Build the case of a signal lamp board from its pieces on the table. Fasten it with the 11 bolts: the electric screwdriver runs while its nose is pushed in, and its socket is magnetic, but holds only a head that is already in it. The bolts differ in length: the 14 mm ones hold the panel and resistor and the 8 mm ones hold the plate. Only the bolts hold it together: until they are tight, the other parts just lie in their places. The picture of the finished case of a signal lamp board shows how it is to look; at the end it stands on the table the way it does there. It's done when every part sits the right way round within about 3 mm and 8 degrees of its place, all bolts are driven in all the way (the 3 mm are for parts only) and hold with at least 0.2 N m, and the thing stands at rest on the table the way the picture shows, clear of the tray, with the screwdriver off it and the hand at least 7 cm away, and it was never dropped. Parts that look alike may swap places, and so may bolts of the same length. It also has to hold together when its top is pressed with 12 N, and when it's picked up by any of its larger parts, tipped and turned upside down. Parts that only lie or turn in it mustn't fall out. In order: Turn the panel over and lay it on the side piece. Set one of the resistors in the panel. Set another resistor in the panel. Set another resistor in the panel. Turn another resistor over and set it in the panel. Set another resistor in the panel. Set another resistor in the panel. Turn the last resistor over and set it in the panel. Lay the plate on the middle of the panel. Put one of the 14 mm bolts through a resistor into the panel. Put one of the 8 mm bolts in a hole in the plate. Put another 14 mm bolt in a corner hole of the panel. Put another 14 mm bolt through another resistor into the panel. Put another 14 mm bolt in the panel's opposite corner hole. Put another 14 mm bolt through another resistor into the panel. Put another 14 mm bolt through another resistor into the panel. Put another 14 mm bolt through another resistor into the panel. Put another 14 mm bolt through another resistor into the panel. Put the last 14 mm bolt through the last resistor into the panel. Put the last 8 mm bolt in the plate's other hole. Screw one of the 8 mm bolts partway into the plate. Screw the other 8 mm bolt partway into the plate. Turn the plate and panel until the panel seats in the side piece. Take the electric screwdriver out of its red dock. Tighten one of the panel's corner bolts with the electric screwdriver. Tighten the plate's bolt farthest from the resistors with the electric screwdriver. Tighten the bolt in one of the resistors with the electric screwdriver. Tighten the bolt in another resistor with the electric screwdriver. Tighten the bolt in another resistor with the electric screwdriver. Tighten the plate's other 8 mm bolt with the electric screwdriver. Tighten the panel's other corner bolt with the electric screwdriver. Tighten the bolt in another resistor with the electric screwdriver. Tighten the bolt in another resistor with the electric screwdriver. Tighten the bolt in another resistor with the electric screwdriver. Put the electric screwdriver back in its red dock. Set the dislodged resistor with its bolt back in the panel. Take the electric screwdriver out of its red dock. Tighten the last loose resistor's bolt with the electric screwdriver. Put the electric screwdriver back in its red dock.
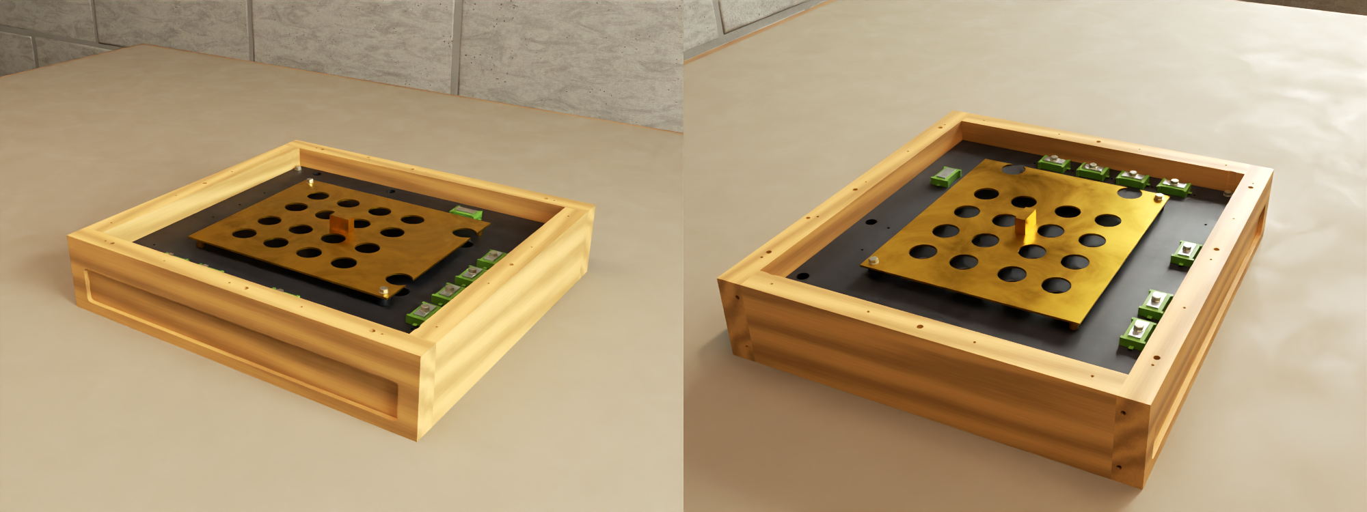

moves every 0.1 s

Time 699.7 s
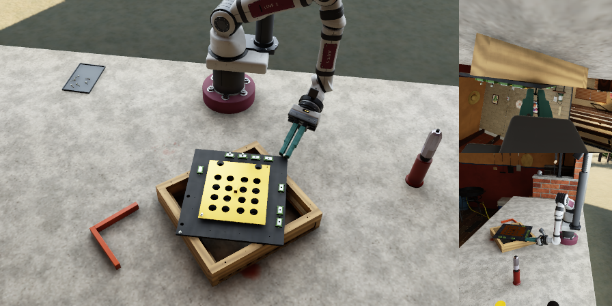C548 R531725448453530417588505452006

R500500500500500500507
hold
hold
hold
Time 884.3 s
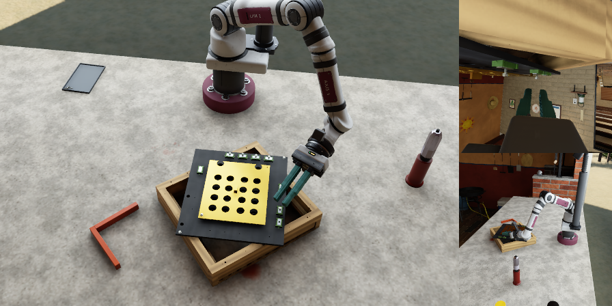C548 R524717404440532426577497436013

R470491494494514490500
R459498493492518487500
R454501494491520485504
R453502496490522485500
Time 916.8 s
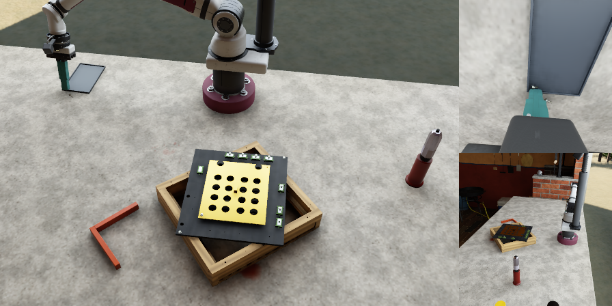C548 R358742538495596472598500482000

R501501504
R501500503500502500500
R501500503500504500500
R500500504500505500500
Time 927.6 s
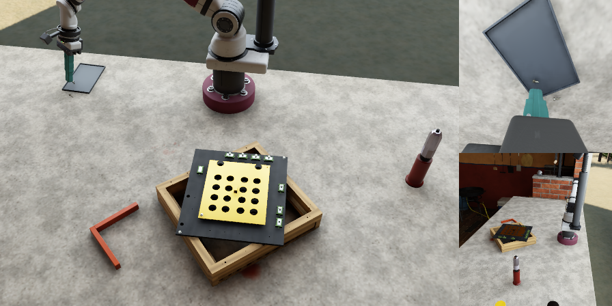C548 R360739544480596479572499430000

R500496500
R499487500
R499483500501495501500
R500487499503486502500
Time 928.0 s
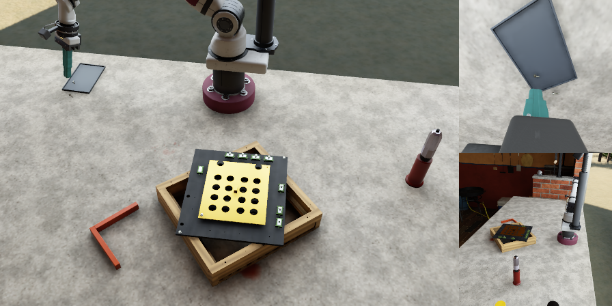C548 R360734544480596479575501434000

R501493497504478503500
R501497497505473503500
R501500497506472503514
R500501496505471504506
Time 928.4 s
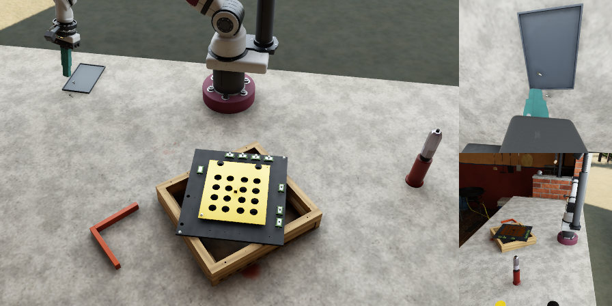C548 R360733543483597480594510469000

R500500497505471504500
R501500497505471504500
R501501497504471504500
R501501498504471504500
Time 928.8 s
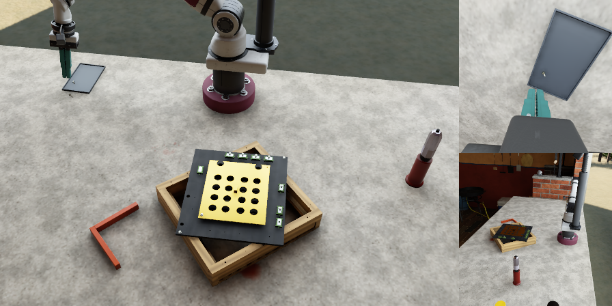C548 R361733542486597479598517512002

R501500498504471504505
R501500497504471504500
R501500497504471503500
R501500497504471503500
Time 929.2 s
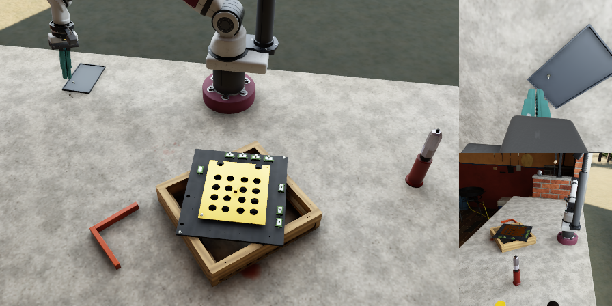C548 R361733540489597480582520553002

R500500497504471504500
R501500497504471504500
R501500498504471504506
R500500498503471503500
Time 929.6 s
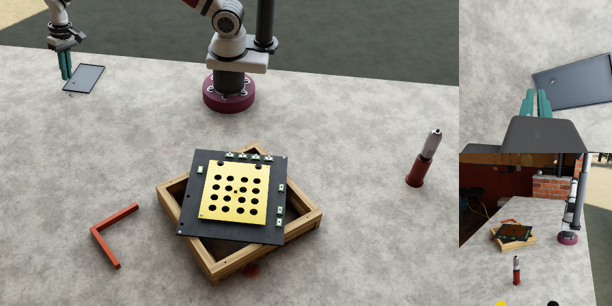C548 R362733539492598481551521584006

R500500497503471503500
R500500497503471503500
R501500497503471503503
R500500497502471503500
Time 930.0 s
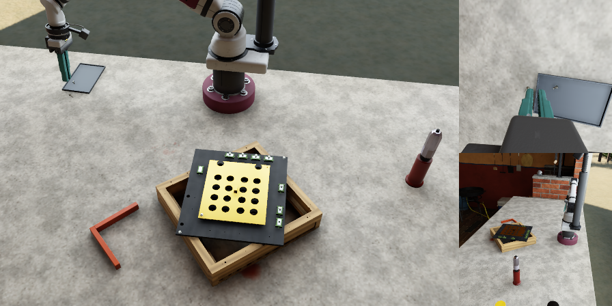C548 R362733538495598482510518598008

R500500497502471503500
R501500497502471503500
R500500497502471503500
R500500497502471503500
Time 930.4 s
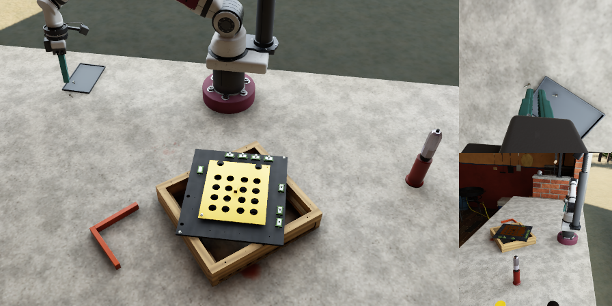C548 R362733537498599483467515593008

R501501497502471503500
R501501497502471503500
R500500497501471503505
R500500497501471503500
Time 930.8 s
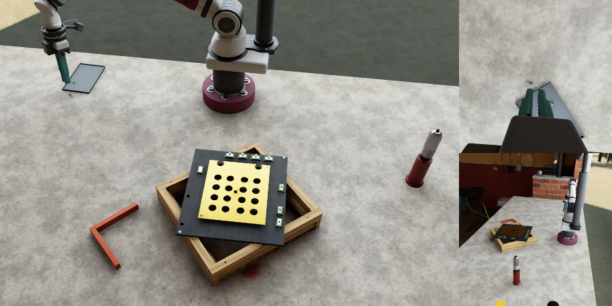C548 R362733536500599485430511571013

R501500497501471502503
R501500497501471502500
R500500497501471502500
R500500497501471502500
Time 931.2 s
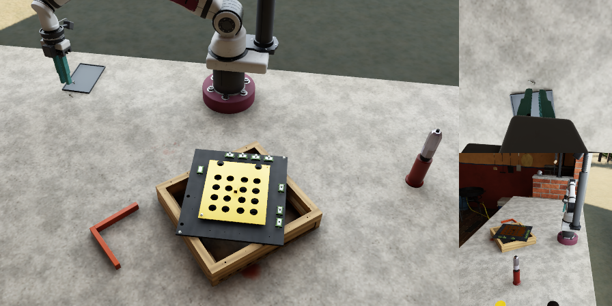C548 R362733534503599487406508534011

R500500498501471502500
R501501498500471502500
R501501497500471502500
R500500497500471502505
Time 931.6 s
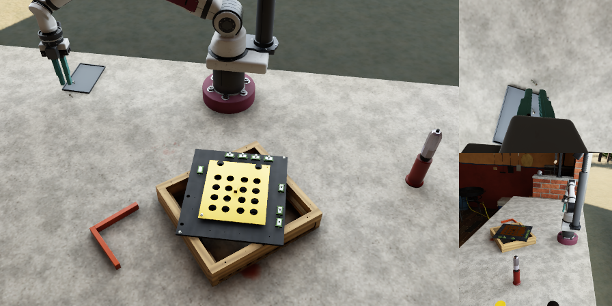C548 R363733533505599489400504491011

R500500497500472502500
R501500498500472501500
R501499498500471501500
R500499497499471501500
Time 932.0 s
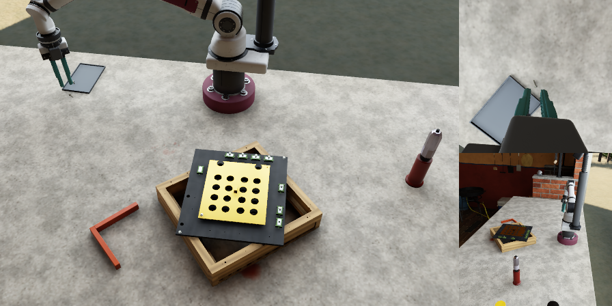C548 R363733532507599491413502451016

R500501497499472501500
R500503498499474501500
R500506498500479501503
R500511499500487501500
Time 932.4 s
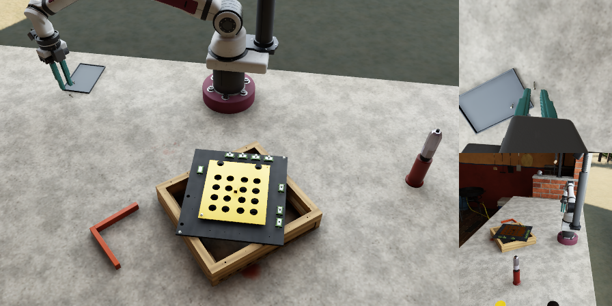C548 R363735531509599493433500426016

R501515499500493500500
R500515500
R500511500500500500496
hold
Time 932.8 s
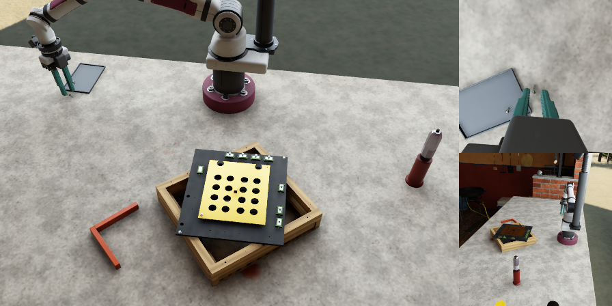C548 R363741531509599493438500422015

hold
hold
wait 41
R500500500500500500503
R500501500
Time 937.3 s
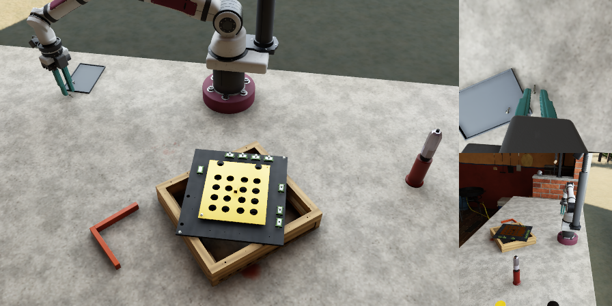C548 R363741531509599493438500422017

R500503501501500499496
R499504501
R499505501501499499500
R500505500501499499500
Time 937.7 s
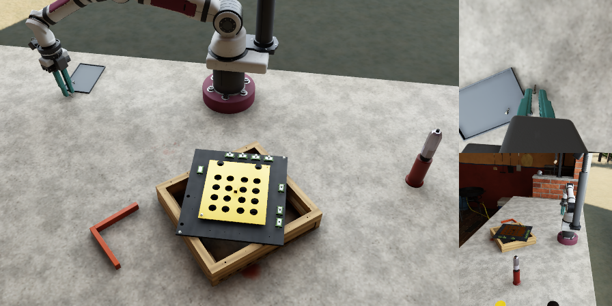C548 R363743532511599495438502421011

R500505500
R499503500
R499503500
R500503500
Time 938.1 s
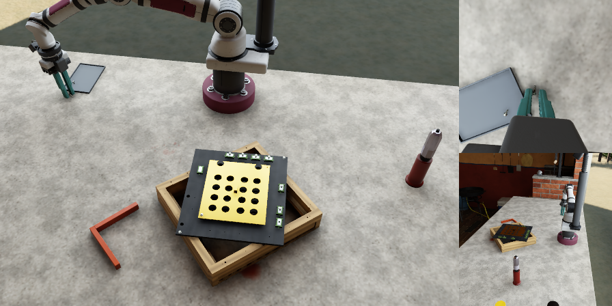C548 R363744531511599495438503421011

R500503500
R500503500
R500500500
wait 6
R500500500500500500489
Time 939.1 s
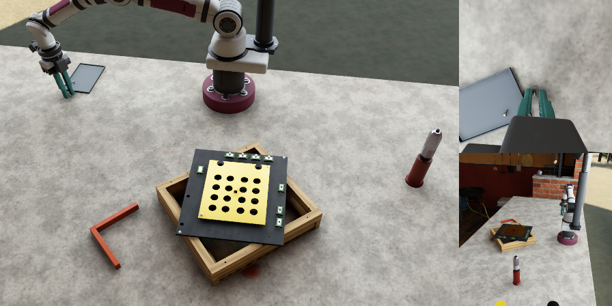C548 R363744531511599495438503421011

hold
hold
hold
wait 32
R501498500
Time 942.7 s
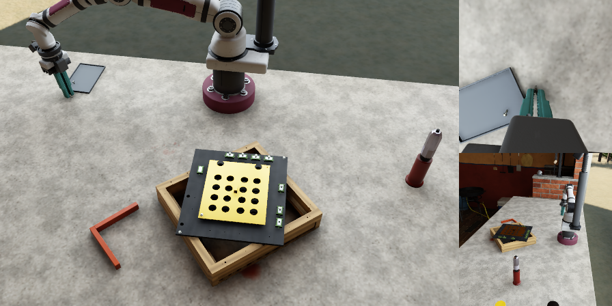C548 R363744531511599495438503421006

R501493500
R500484500
R500473500
R501468498
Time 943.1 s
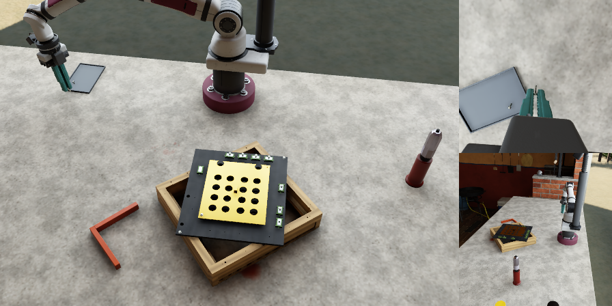C548 R363735531510599495438502421006

R501468494502499499500
R500472487503497499500
R500479477504496500500
R501488467506495500500
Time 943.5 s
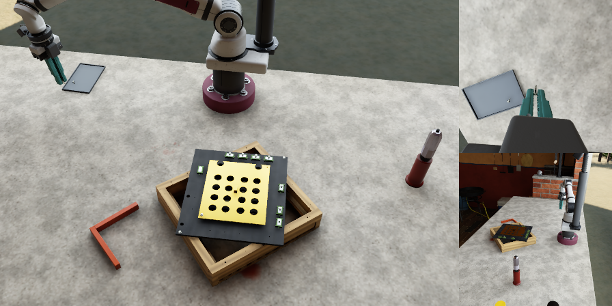C548 R363726526511599499441506419006

R501494458507494500500
R503498453507493501500
R506500450508492502500
R509499450508492503500
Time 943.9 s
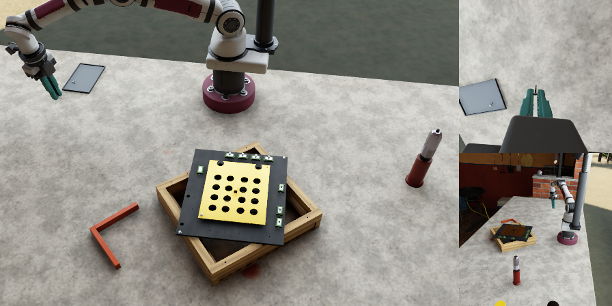C548 R365724504508599514451516414006

R510498451507493503500
R510498452507493503500
R512499452507493504500
R514499453507492505500
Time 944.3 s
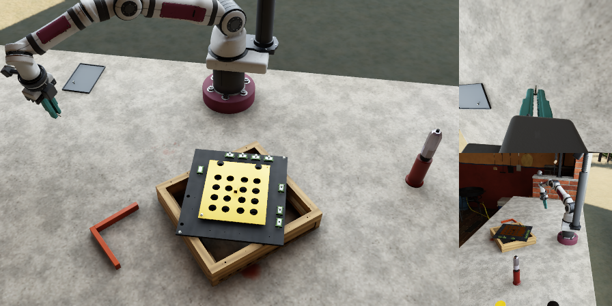C548 R371723483500597526459524412006

R516498454506492505500
R518498455506493505500
R520498455506493506500
R522498455506492507500
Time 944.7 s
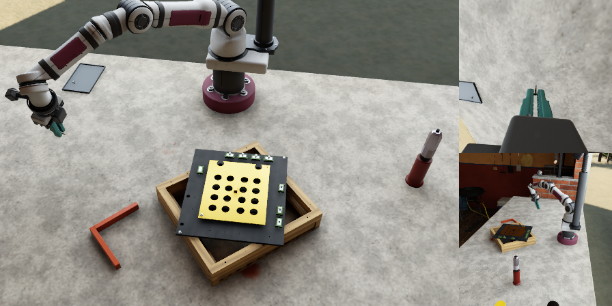C548 R379722464488593535467529410006

R524498457505492507500
R526499459504493507500
R528499459504493507500
R529498459504492508500
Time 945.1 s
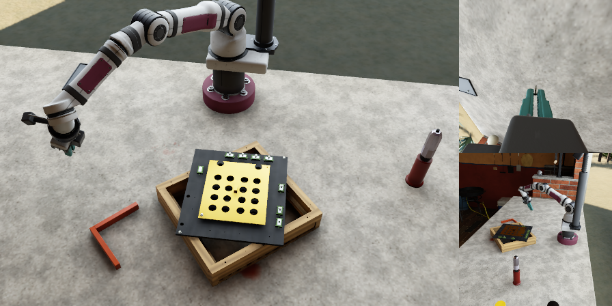C548 R391722447474588539474532409006

R529498460503492508500
R530499462502492508500
R532499464502492509500
R535498464502491509500
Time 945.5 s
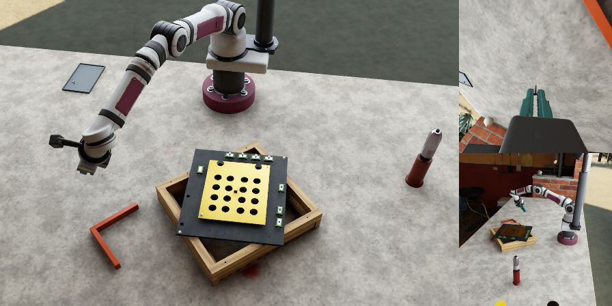C548 R404721431457582538480533408006

R537498466501491509500
R538498468500492509500
R540498469500492509500
R541498470499491509500
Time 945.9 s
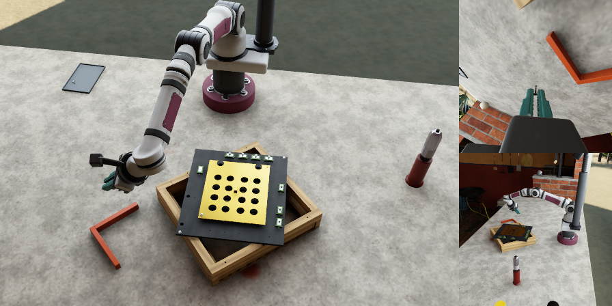C548 R421720417442574533488532406006

R543499471499490509500
R545499473498491509500
R547498475497491510500
R548497477497490509500
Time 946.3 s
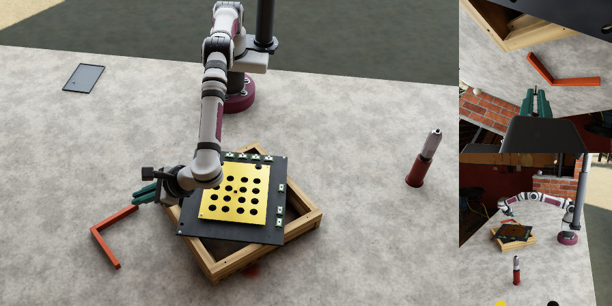C548 R438719407429567523495528404006

R549497479497490509500
R549497481496490509500
R549497483495490508500
R549497485495489508500
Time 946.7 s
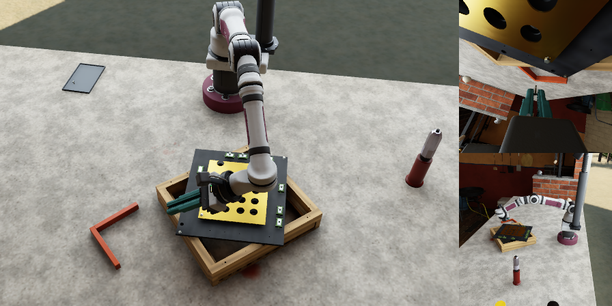C548 R462718399417556505508521403006

R550497487495489508500
R552498488494489507500
R552498491493489507500
R552499493493489507500
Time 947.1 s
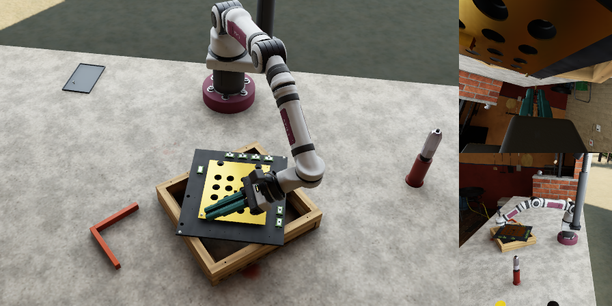C548 R484717395412546486522514404006

R551499494493488506500
R552499496493488506500
R552498498493488505500
R553498501492487505500
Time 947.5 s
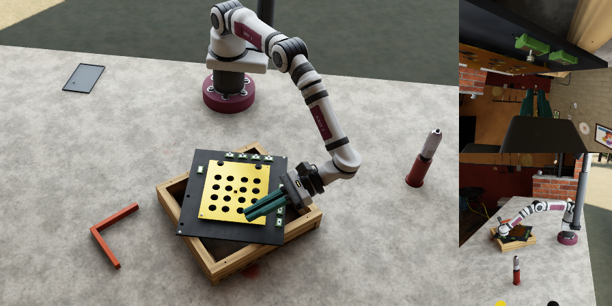C548 R507716394413536466538506408006

R553498504492487505500
R546501505493489504500
R532507504495492502500
R517512502497495501500
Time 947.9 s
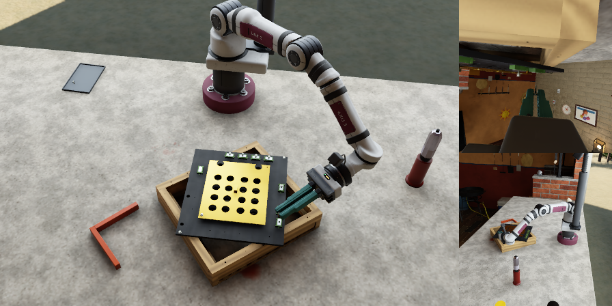C548 R523717396417528452550501414006

R507513501
R502511500
hold
R499501500
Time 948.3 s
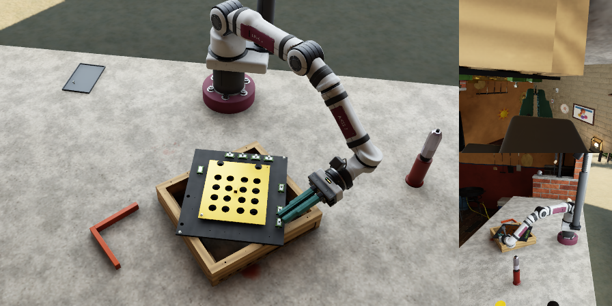C548 R525721396418527450552500415006

hold
hold
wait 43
R499501501
R499502501
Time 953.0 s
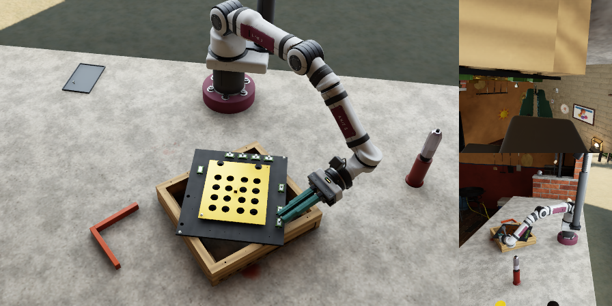C548 R524721396418527450552500415006

R499502501
R499502501
R499502500
hold
